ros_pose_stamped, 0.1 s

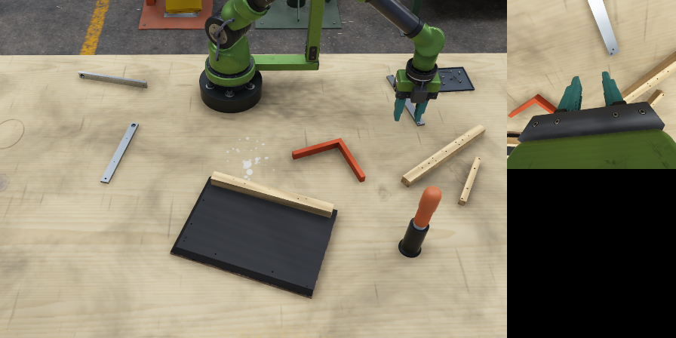R 157 441 65, 0 0 -100, 5 100 0, 39. Camera 1101 52 983, -64 1 -77, 1 100 0
pose: {position: {x: 0.1574, y: 0.4407, z: 0.0647}, orientation: {x: 0.027, y: 1.000, z: -0.001, w: 0.001}}
gripper: {position: 0.0394}

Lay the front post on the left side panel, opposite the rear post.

pose: {position: {x: 0.1595, y: 0.4416, z: 0.0647}, orientation: {x: 0.036, y: 0.999, z: -0.001, w: 0.001}}
